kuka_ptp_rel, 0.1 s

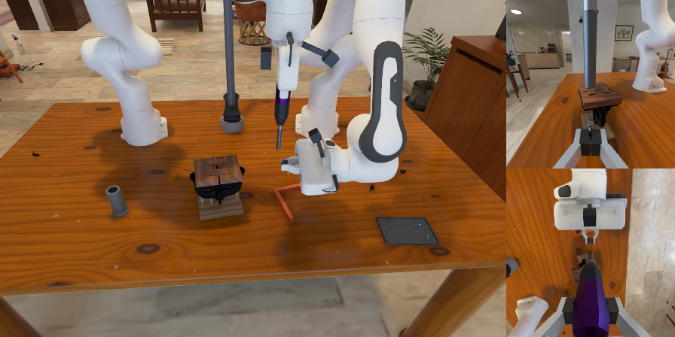R joints 10 22 46 87 -16 77 -27, 502 117 396, 1 0 -100, 99 -10 1, 32. L joints 3 25 -2 133 87 92 22, 504 139 181, -9 -100 0, -100 9 0, 2. Camera 1118 3 669, -78 6 -63, 7 100 1

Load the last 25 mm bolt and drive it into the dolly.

R: PTP_REL {A1 0.42, A2 0.53, A3 -0.14, A4 -0.21, A5 -0.34, A6 -0.20, A7 0.30}
R: GRIP(23.4)
L: GRIP(0.0)
